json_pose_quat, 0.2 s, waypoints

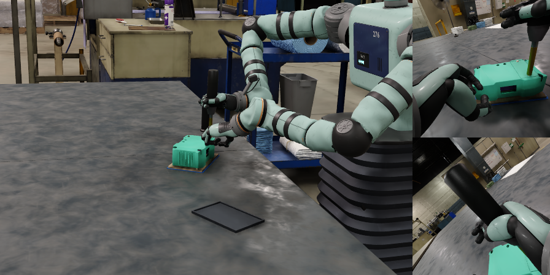R 513 -193 183, 71 71 -2, 71 -71 -2, 0, tips 14 58 90, 18 35 101, 4 29 100. L 495 -118 74, -3 -58 -81, -97 20 -10, 5, tips 14 -27 91, 15 -52 91, 5 -37 63. Base. Camera 944 1467 566, -25 -93 -27, -97 25 3
{"right": {"position": [0.513, -0.193, 0.183], "rotation": [0.276, -0.663, -0.266, -0.643], "gripper": 0.000, "thumb": [0.014, 0.058, 0.090], "index": [0.018, 0.035, 0.101], "middle": [0.004, 0.029, 0.100]}, "left": {"position": [0.495, -0.118, 0.074], "rotation": [0.202, 0.588, -0.749, 0.228], "gripper": 0.005, "thumb": [0.014, -0.027, 0.091], "index": [0.015, -0.052, 0.091], "middle": [0.005, -0.037, 0.063]}, "base": [0.000, 0.000, 0.000]}

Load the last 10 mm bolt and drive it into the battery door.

{"right": {"position": [0.512, -0.193, 0.181], "rotation": [0.278, -0.661, -0.263, -0.646], "thumb": [0.017, 0.070, 0.080], "index": [0.016, 0.027, 0.097], "middle": [0.003, 0.027, 0.099]}, "left": {"rotation": [0.202, 0.589, -0.748, 0.228], "gripper": 0.004, "thumb": [0.014, -0.027, 0.090], "index": [0.015, -0.052, 0.092]}}
